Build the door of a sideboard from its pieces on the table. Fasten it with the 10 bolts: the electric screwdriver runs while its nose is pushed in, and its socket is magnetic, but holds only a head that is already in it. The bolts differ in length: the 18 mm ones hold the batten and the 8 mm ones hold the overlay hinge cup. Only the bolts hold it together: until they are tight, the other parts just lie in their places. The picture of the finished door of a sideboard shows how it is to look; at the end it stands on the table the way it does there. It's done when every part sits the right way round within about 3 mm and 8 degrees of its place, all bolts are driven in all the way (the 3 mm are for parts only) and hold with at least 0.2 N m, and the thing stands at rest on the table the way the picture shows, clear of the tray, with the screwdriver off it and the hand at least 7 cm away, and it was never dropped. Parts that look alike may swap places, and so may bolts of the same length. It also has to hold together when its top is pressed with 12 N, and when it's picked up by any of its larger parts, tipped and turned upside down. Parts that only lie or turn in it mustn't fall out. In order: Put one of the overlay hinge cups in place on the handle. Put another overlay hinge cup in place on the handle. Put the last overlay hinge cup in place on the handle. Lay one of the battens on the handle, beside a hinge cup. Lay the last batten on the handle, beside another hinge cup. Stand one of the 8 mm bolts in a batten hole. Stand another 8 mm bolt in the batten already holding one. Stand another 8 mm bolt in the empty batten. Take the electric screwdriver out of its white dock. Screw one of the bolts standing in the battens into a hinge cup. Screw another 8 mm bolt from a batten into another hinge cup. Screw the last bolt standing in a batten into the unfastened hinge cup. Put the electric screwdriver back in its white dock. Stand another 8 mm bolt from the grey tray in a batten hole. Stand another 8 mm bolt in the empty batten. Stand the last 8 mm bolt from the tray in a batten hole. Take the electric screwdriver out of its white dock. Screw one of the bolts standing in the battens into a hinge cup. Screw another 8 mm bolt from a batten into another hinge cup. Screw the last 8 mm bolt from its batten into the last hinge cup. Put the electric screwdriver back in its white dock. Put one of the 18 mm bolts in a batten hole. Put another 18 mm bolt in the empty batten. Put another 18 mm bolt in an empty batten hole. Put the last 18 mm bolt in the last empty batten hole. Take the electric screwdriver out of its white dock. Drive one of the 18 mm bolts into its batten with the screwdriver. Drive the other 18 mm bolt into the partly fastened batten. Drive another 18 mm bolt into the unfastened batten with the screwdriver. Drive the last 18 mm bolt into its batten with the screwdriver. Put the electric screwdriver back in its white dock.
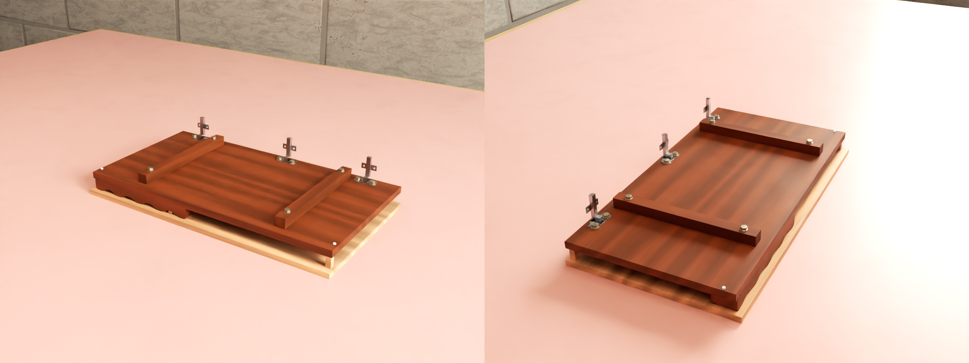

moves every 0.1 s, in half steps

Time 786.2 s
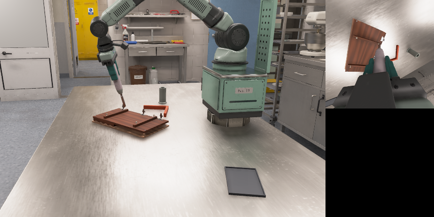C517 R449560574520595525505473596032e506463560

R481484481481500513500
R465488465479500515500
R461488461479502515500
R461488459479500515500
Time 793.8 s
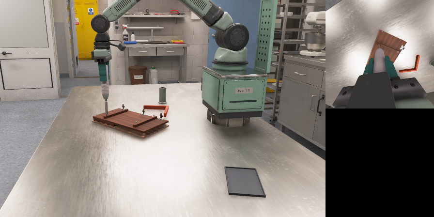C517 R439561560502600501508499600032e507459566

R500506500
hold
hold
hold
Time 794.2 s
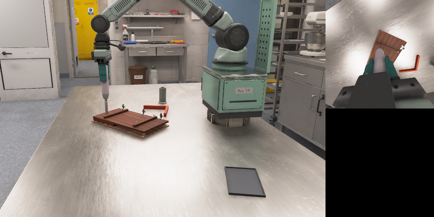C517 R439562560502600501508499600032e507459566

hold
R500506500
hold
hold
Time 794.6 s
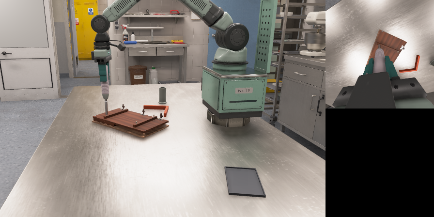C517 R439562560502600501508499600032e507459566

R500506500
hold
hold
R500506500
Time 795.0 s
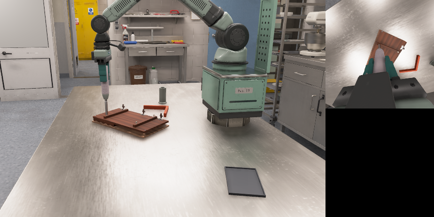C517 R439562560502600500508499600032e507459566

hold
hold
R500506500
hold
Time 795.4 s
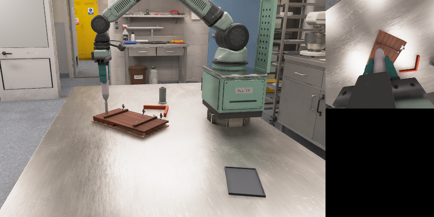C517 R439562560502600500508499600032e507460566

hold
R500506500
hold
hold
